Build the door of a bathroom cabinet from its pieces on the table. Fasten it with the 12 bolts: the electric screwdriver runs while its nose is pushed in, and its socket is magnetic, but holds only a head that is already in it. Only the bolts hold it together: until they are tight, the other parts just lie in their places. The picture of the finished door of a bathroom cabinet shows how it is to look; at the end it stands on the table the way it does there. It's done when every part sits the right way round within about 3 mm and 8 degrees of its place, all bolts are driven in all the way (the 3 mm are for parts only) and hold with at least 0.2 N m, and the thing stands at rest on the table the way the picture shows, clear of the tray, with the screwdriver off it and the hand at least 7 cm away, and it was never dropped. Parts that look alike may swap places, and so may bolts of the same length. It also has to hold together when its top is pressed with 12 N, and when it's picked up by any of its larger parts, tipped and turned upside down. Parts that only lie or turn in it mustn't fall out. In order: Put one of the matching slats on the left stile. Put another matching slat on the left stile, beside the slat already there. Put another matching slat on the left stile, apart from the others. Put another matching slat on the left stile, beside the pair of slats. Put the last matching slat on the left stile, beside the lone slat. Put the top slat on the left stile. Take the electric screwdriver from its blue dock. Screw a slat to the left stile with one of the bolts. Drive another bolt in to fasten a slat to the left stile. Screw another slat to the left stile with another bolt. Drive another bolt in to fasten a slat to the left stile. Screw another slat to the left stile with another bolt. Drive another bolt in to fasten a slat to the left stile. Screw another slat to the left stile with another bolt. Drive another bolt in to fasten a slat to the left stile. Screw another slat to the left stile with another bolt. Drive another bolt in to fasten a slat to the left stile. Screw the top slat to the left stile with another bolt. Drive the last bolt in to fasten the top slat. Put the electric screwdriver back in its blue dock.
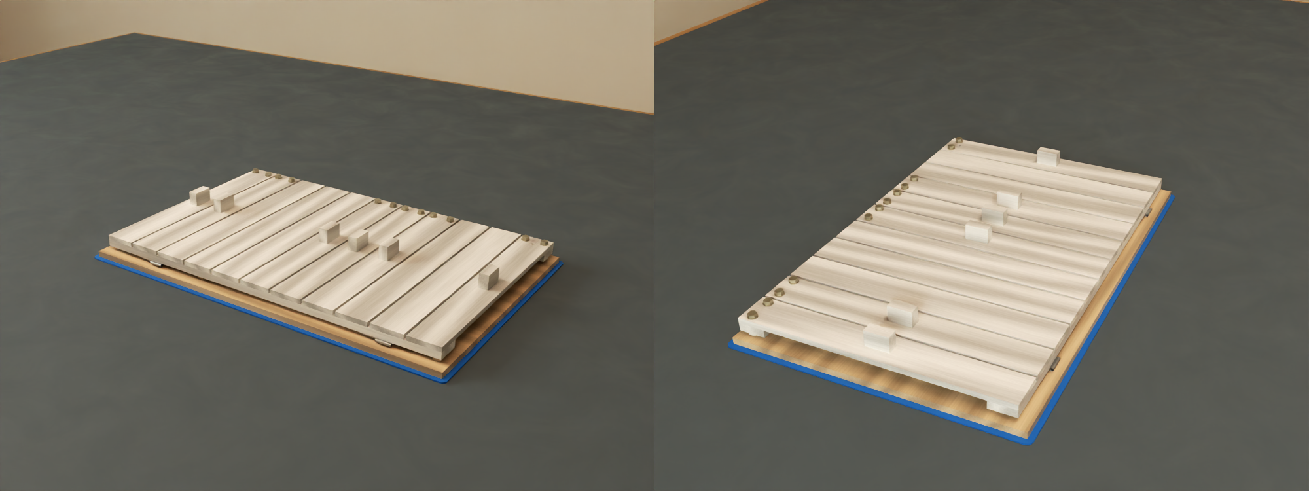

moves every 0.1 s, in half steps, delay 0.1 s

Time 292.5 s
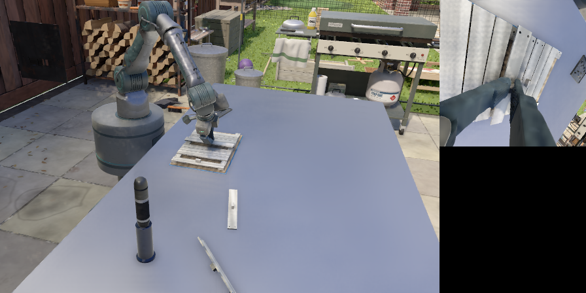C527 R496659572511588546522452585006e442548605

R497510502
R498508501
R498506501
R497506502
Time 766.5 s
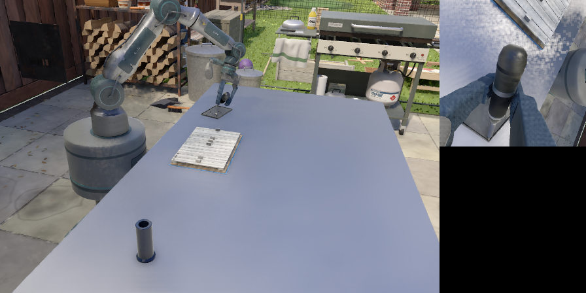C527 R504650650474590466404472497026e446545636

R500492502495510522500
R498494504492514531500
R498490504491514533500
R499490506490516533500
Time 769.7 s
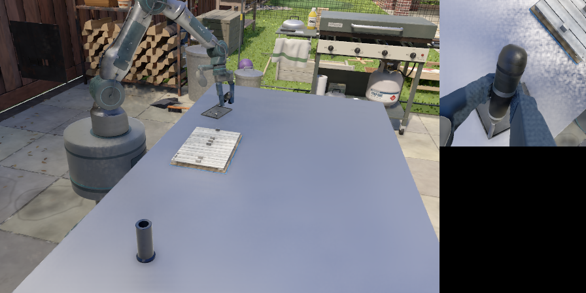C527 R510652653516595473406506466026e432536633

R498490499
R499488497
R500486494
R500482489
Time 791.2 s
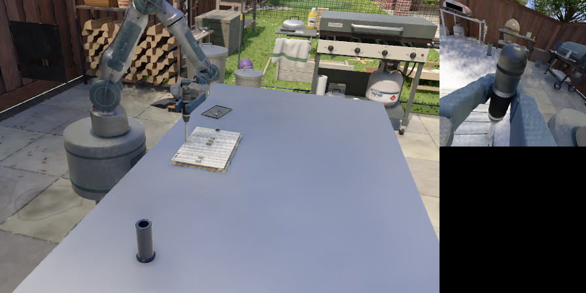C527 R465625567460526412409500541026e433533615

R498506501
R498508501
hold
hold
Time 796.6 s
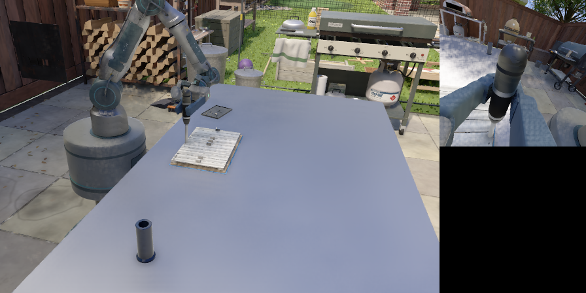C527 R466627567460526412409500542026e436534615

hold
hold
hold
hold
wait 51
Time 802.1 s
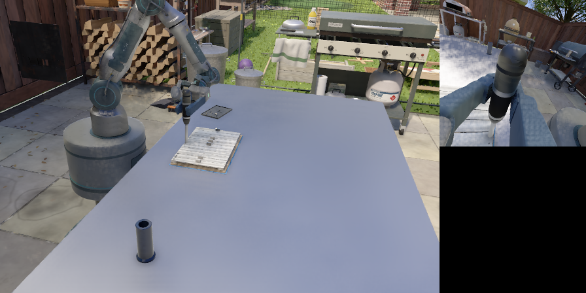C527 R466627567460526412409500542026e435534615

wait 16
R498500501
R500496500
R500492500
R500492500
R498490501
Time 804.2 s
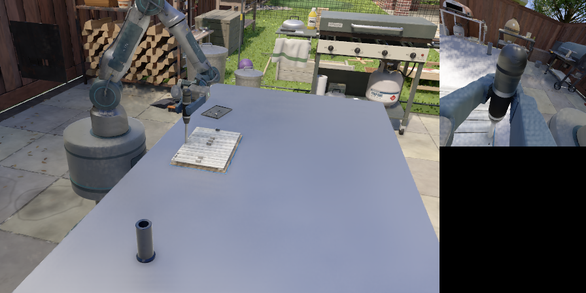C527 R466626567460526412409500542026e435534615

R498484501
R496478500
R495476498
R498476501
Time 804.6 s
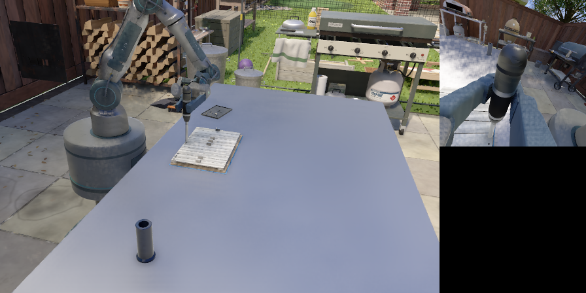C527 R466624567460526412409500541026e433533615

R503478505499496498500
R510480522499488498500
R518480545500480500500
R531480567500476500500
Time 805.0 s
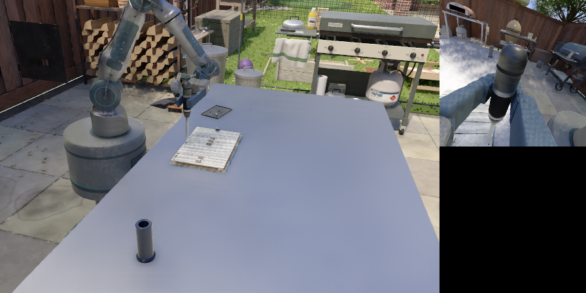C527 R467620569463526411408501538026e429531616

R539484582500474500500
R545488586500476500500
R547490589500476500500
R546492588500478498500
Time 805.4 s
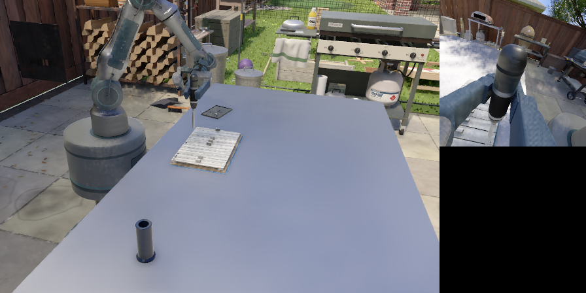C527 R474617585480526406402500521026e427531623

R544494590500478498500
R541496593500478500500
R540494594502478500500
R540494596502478500500
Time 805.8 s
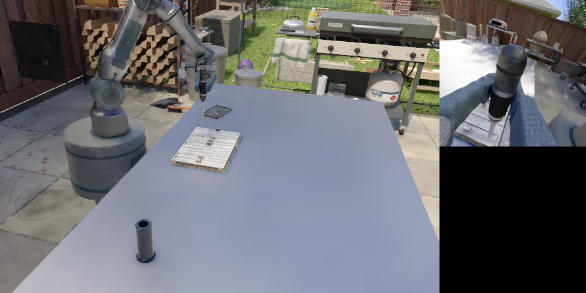C527 R484616604495526404400500505026e428534632

R540496595500480498500
R542498595500480498500
R543500594500478500500
R542502594500476500500
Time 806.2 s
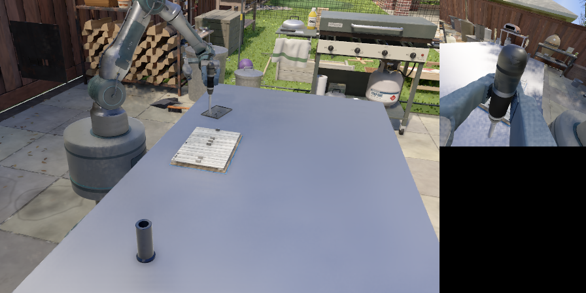C527 R492616624509526404400500491026e430537641

R543510594500476498500
R545514593500476498500
R544516591500474500500
R539518582502474500500
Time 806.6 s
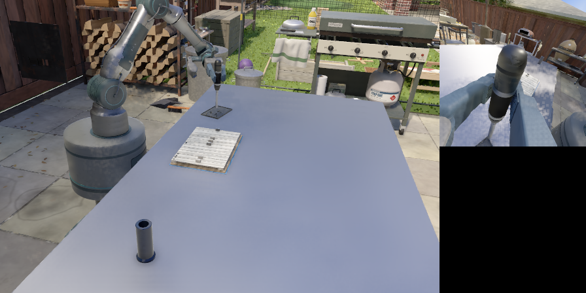C527 R501618643524526406403500475026e432543651

R531522562502476499500
R521524537501480498500
R513522516500488500500
R505514504
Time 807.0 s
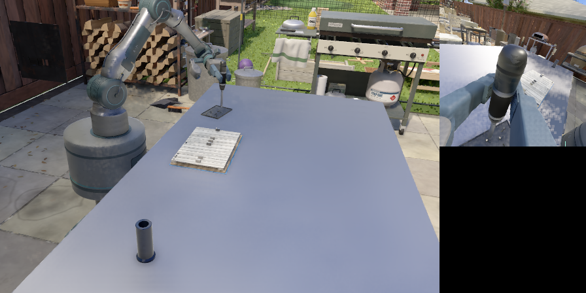C527 R508622657539526412408500460026e433547658

R501504498502498501500
hold
hold
hold
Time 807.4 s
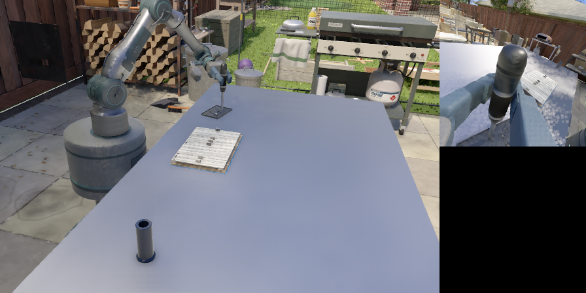C527 R509625657541526413410500457026e433548659

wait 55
R498498499
R499502497
R499508497
R498508499
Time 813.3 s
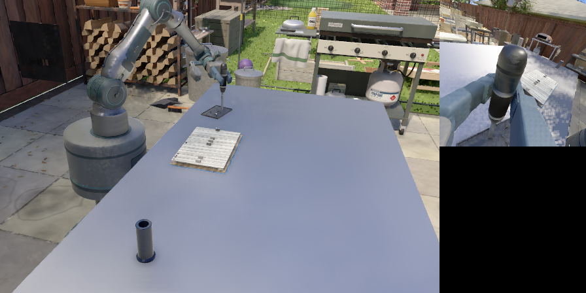C527 R509625657541526413410500457026e433548659

R498508499
R496506498503500499500
R496506498
R496504498
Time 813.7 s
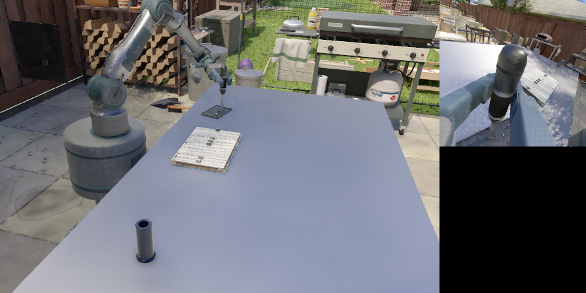C527 R509628657541526413410500457026e434549659

R498504499
hold
R498498499
R496498500
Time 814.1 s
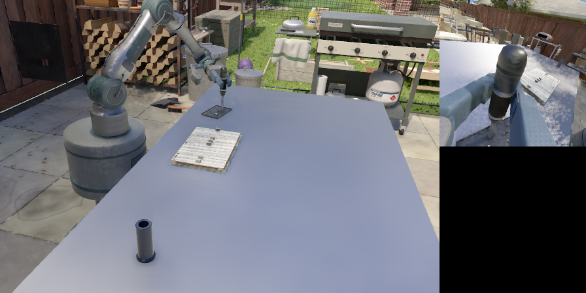C527 R509629657541527413410500457026e434550660

R492498498
R488498497
R484498497
R479498497
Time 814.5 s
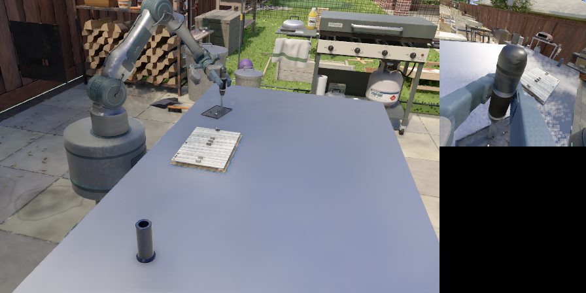C527 R508629657541527413410501457026e434549660

R477498496
R477498496
R480500495
R484500497
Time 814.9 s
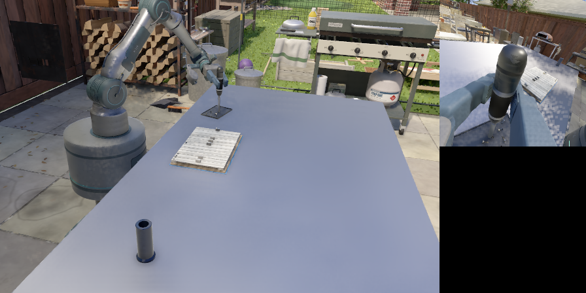C527 R504629657542527413410501457026e432548659

R488498497
R493496497
R496494498
R498490499
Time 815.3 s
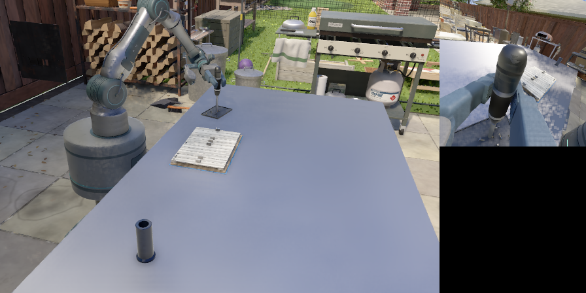C527 R502629657542527413410501457026e431547659

R496486498
R496484498
R496482498
R498482499
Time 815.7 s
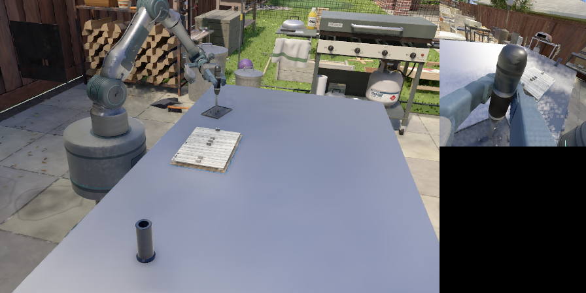C527 R502627656541527413410500457026e430546658

R498484499
hold
hold
R496496498
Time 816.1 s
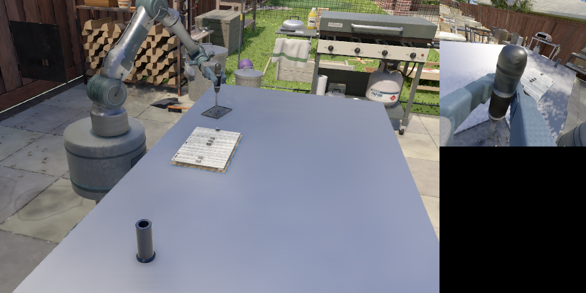C527 R502625657541527413410500457026e429545658

hold
hold
R498496499
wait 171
R499492497
R499484493504502502500
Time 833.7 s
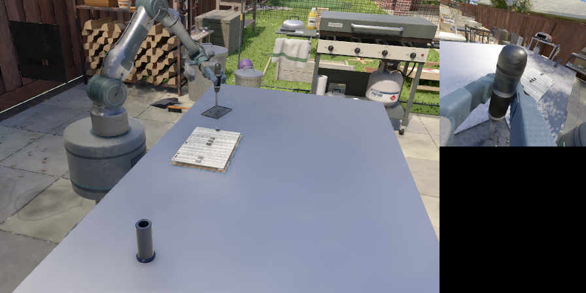C527 R502625656541527413410500457026e429545658

R500478485509508504500
R503476475515514507500
R505480465520518509500
R502484458524520510500
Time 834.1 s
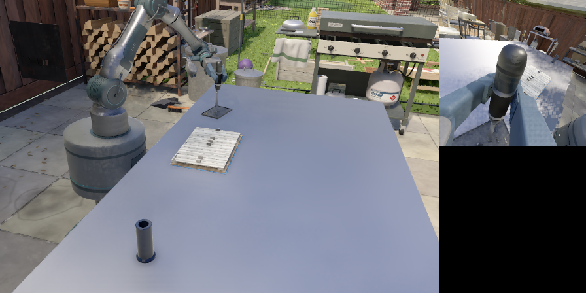C527 R503621653534534412407500464026e429543654

R497492452527522508500
R493498451527522507500
R492504450527522508500
R490508450529524507500
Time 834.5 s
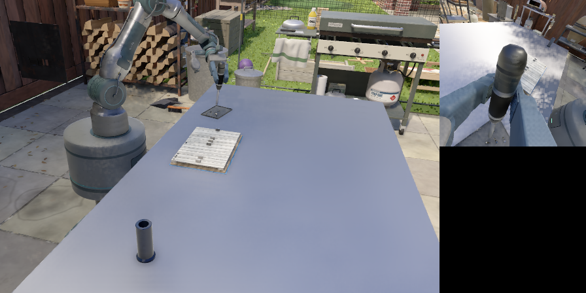C527 R503621643518552417402499478026e429539645

R488512450529524506500
R485518453530524505500
R481522455528522503500
R479524458530522500500
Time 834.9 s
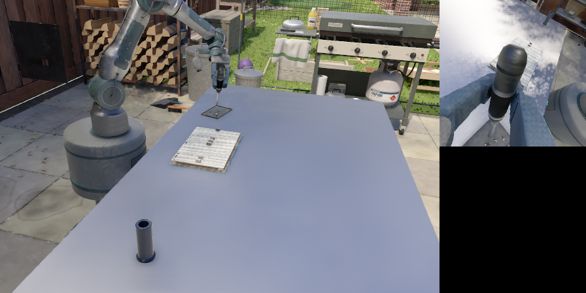C527 R501625633502569427400497495026e429535636

R476524459530522499500
R472528460530524500500
R471532463530524499500
R469536466530522498500
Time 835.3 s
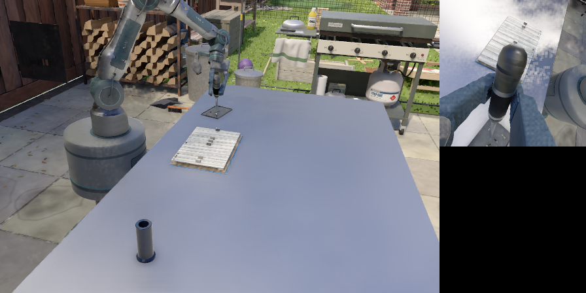C527 R496631625491582444401496510026e427532627

R468542472528522496500
R468550477528522495500
R472552483525520495500
R478550487521516495500
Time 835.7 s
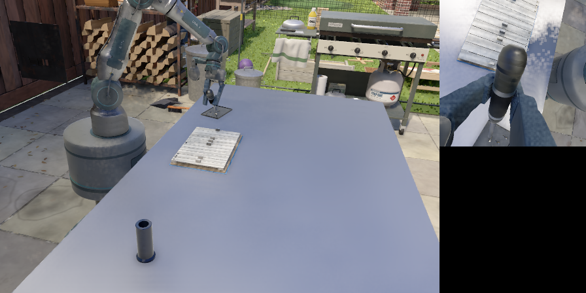C527 R490642620485592463403495525026e424530620

R485540492515512496500
R491528497
R496512501503502497500
R498502501
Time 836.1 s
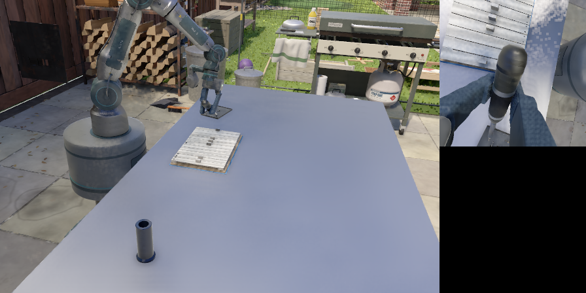C527 R487650618485595472405494531026e425530618

hold
hold
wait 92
R500498500
R501502504502496499500
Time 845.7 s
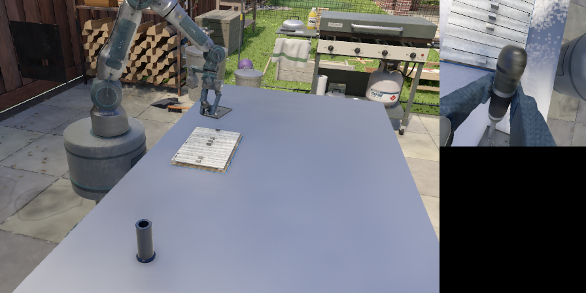C527 R488650618486595472405495531026e425530618

R505506507
R503508508
R502506506
R499504503
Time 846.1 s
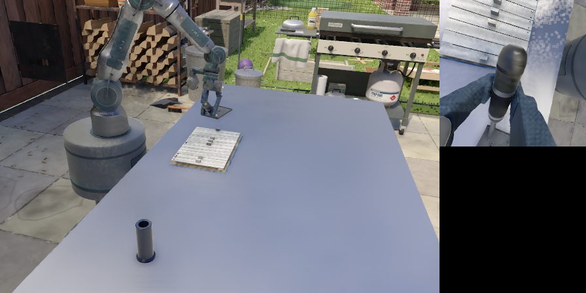C527 R489652620486595472405495530026e426530618

R499500504
R501496508
R502494512
R504494513
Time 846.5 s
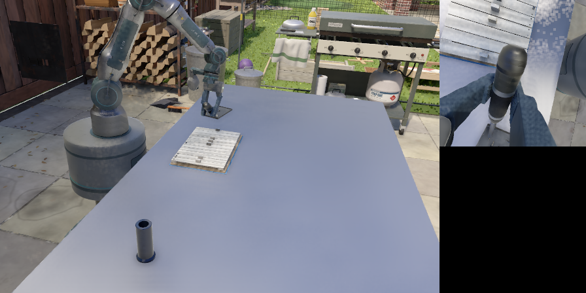C527 R489653621486595473405495530026e427531619

R505496515
R506496517
R506496519
R505496522
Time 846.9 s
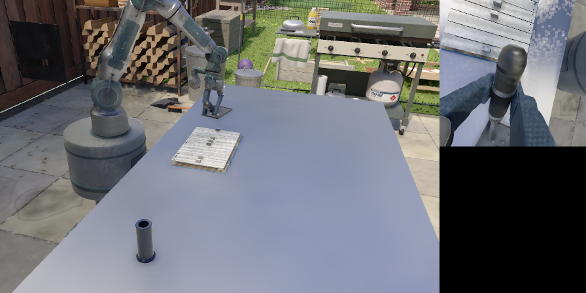C527 R490653625486595472405495530026e428532620

R505496522
R506496519
R508496518
R508496518
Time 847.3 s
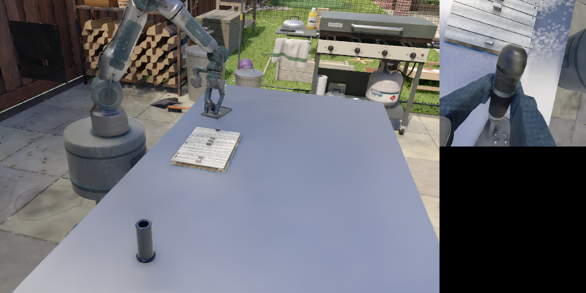C527 R492653629486595472405495530026e430533622

R506496519
R504496520
R504496520
R506496519
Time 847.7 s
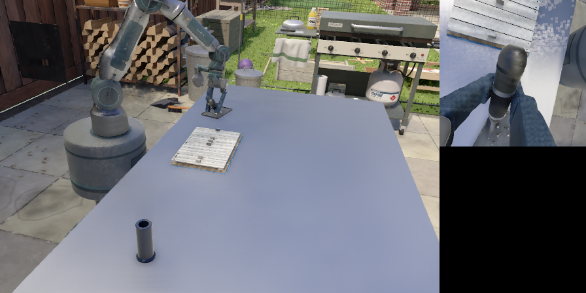C527 R494653633486595472405495530026e432534624

R506496519
R506496519
R504496518
R506496517
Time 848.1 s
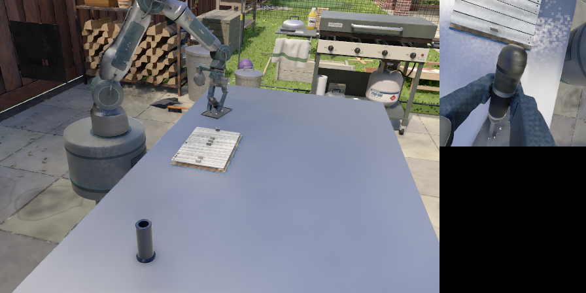C527 R495653637486595472405495530026e433535626

R506496519
R509496520
R506496519
R506496517
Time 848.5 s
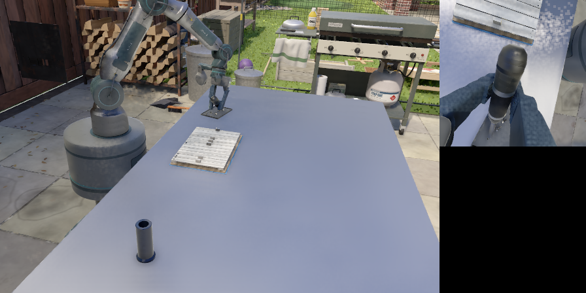C527 R497653642486595472405495530026e435536628

R506496517
R506496519
R506496517
R504496513
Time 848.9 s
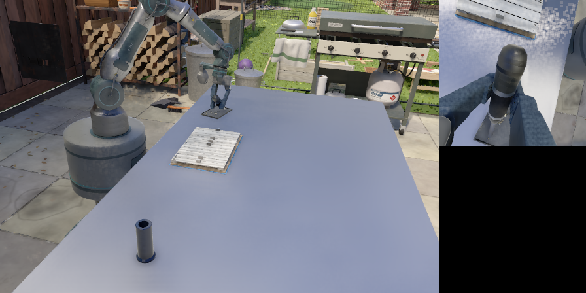C527 R499653645486595473405495530026e436537630

R508496506500494500500
R521496499500484500500
R531496492500474500500
R540496489499466498500
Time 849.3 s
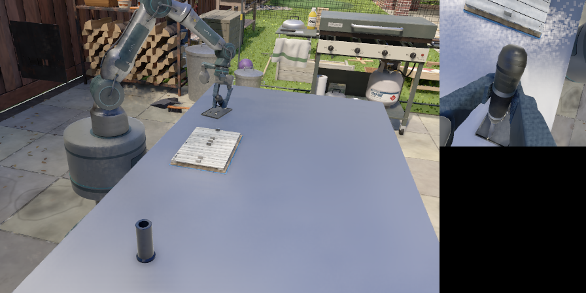C527 R502653646488595472403494523026e438538631

R547496490500462498500
R549498490500462498500
R550498494500464498500
R550496499500464498500
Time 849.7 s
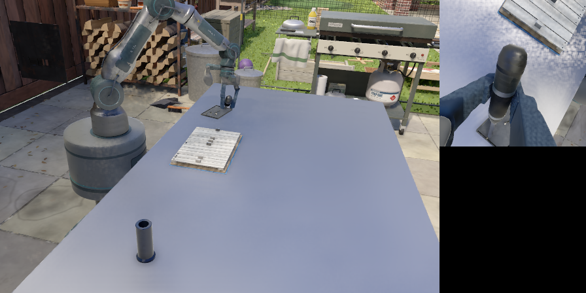C527 R512653645495595470400494496026e441540631

R540496504498468498500
R521496509500478496500
R502496511501488496500
R489494512
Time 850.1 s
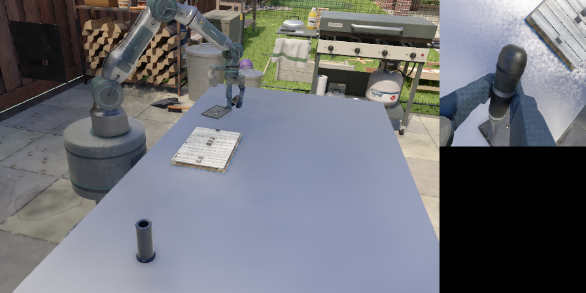C527 R519653645502595469403494476026e443542632

R481494512
R478494513
R476494513
R479494511
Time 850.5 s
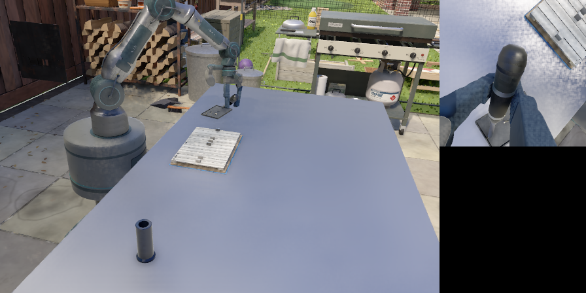C527 R515653648503595469404494474026e441541633

R479496511
R479496511
R481496512
R484496508
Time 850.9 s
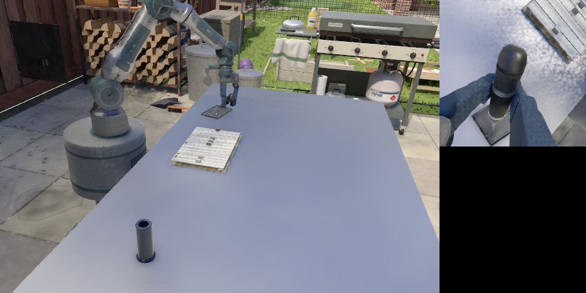C527 R512653650503595469403495474026e439540634

R484496504500500500500
R487494503
R489494503
R493496502
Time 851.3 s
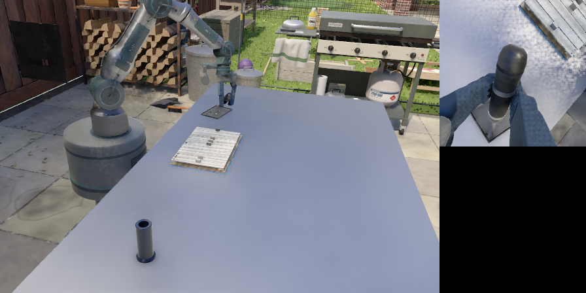C527 R509653651503595469403495475026e437539634

R496496499
R499494494
R500490492
R502488492
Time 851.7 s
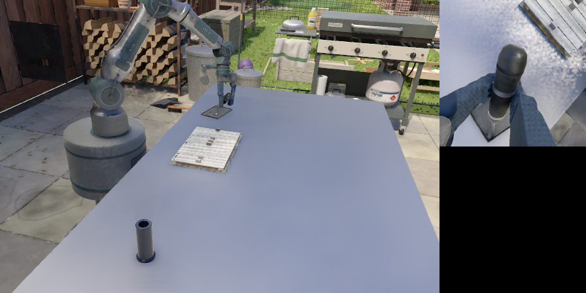C527 R509653651503595469403495475026e437539634

R501488494
hold
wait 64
R499492496
R500490492
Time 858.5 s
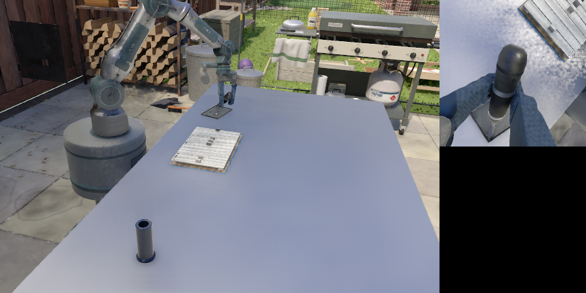C527 R509651650503595469403495475026e437538633

R500488490
R501490488
R500490490
hold
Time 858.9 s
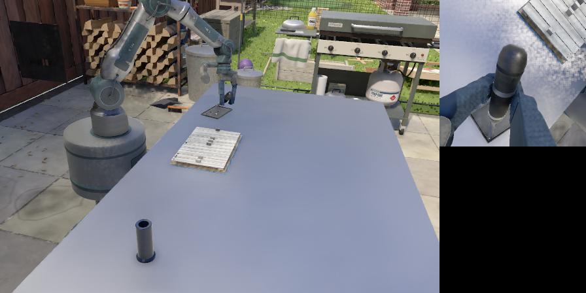C527 R510650648503595469403495475026e436538632

hold
hold
hold
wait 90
R494490499500502500500
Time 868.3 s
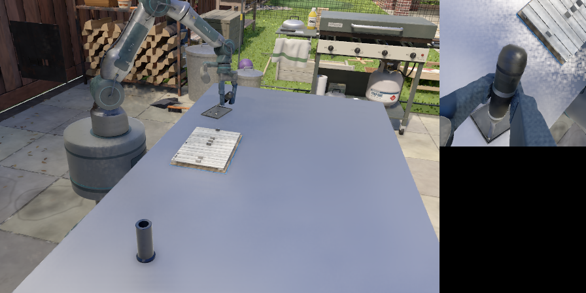C527 R510650648503595469403495475026e436538632

R488482497500506500500
R479474495500516498500
R467474493502526500500
R454474493502532500500
